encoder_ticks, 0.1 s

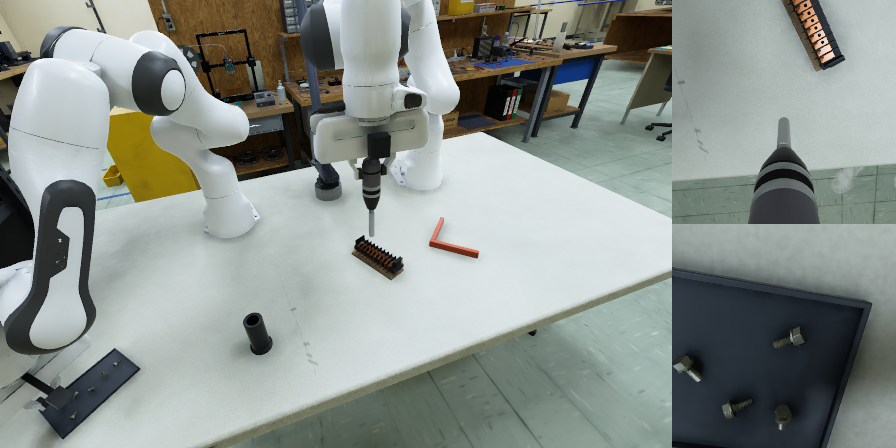R joints -8 41 -28 113 32 34 73, 544 -716 796, -1 -1 -100, 77 -64 0, 10. L joints -80 -19 115 105 19 67 24, 508 -44 1097, 0 0 -100, 9 100 0, 35. Camera 993 -254 1360, -78 21 -59, 31 95 -7
1960,2520,1733,3328,2407,2433,2880,10,1142,1828,3359,3245,2262,2814,2324,35

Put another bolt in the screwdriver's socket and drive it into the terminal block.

1959,2522,1734,3327,2409,2432,2879,13,1142,1829,3359,3245,2261,2815,2324,0
